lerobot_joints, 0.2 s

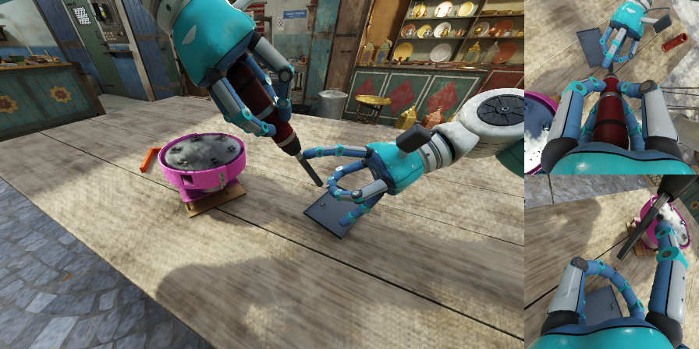R joints 28 34 -34 99 93 -67 41, 398 -73 120, -10 84 -53, 98 1 -18, 0, tips 0 -5 111, 75 0 122, 0 6 110, -75 0 122. L joints 62 45 -56 121 -101 64 -20, 383 27 243, 7 -60 -79, -24 -78 57, 23, tips 0 18 122, 19 0 122, 0 -18 122, -16 0 122. Torso joints 473. Base. Head 7 37. Camera 163 11 321, 80 10 -60, 13 -99 0
{"right_j1.pos": 27.8, "right_j2.pos": 34.2, "right_j3.pos": -34.2, "right_j4.pos": 98.8, "right_j5.pos": 92.8, "right_j6.pos": -67.2, "right_j7.pos": 41.1, "right_grip.pos": 0, "right_thumb_x.pos": 0.0, "right_thumb_y.pos": -5.3, "right_thumb_z.pos": 110.6, "right_index_x.pos": 75.3, "right_index_y.pos": 0.0, "right_index_z.pos": 121.8, "right_middle_x.pos": 0.0, "right_middle_y.pos": 5.5, "right_middle_z.pos": 110.5, "right_ring_x.pos": -75.0, "right_ring_y.pos": 0.0, "right_ring_z.pos": 122.3, "left_j1.pos": 62.1, "left_j2.pos": 45.0, "left_j3.pos": -55.5, "left_j4.pos": 120.6, "left_j5.pos": -100.9, "left_j6.pos": 64.4, "left_j7.pos": -19.9, "left_grip.pos": 18, "left_thumb_x.pos": 0.0, "left_thumb_y.pos": 18.4, "left_thumb_z.pos": 121.9, "left_index_x.pos": 19.3, "left_index_y.pos": 0.0, "left_index_z.pos": 122.3, "left_middle_x.pos": 0.0, "left_middle_y.pos": -17.8, "left_middle_z.pos": 122.0, "left_ring_x.pos": -16.3, "left_ring_y.pos": 0.0, "left_ring_z.pos": 122.4, "t1.pos": 473.1, "forward.pos": 0.0, "left.pos": 0.0, "turn_left.pos": 0.0, "pan.pos": 7.2, "tilt.pos": 36.7}

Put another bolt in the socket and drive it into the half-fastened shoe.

{"right_j1.pos": 27.8, "right_j2.pos": 34.2, "right_j3.pos": -34.3, "right_j4.pos": 98.8, "right_j5.pos": 92.7, "right_j6.pos": -67.2, "right_j7.pos": 41.1, "right_grip.pos": 0, "right_thumb_x.pos": 0.0, "right_thumb_y.pos": 1.7, "right_thumb_z.pos": 104.7, "right_index_x.pos": 75.3, "right_index_y.pos": 0.0, "right_index_z.pos": 121.8, "right_middle_x.pos": 0.0, "right_middle_y.pos": -4.7, "right_middle_z.pos": 102.1, "right_ring_x.pos": -74.9, "right_ring_y.pos": 0.0, "right_ring_z.pos": 122.3, "left_j1.pos": 63.0, "left_j2.pos": 43.6, "left_j3.pos": -55.9, "left_j4.pos": 119.6, "left_j5.pos": -101.3, "left_j6.pos": 64.6, "left_j7.pos": -19.1, "left_grip.pos": 6, "left_thumb_x.pos": 1.0, "left_thumb_y.pos": -5.5, "left_thumb_z.pos": 106.9, "left_index_x.pos": -16.7, "left_index_y.pos": 0.0, "left_index_z.pos": 96.3, "left_middle_x.pos": 6.0, "left_middle_y.pos": 15.2, "left_middle_z.pos": 97.9, "left_ring_x.pos": 14.7, "left_ring_y.pos": 0.0, "left_ring_z.pos": 101.5, "t1.pos": 473.1, "forward.pos": -0.1, "left.pos": 0.0, "turn_left.pos": 0.0, "pan.pos": 7.1, "tilt.pos": 36.7}
